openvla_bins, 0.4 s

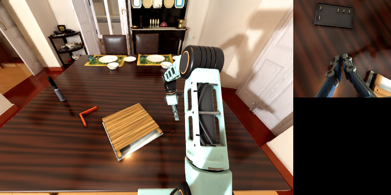R 206 132 776, 28 88 37, -30 45 -84, 6. Base. Camera 688, 0 -76 -66

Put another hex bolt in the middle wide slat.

58 115 135 156 58 165 9 128 128 128
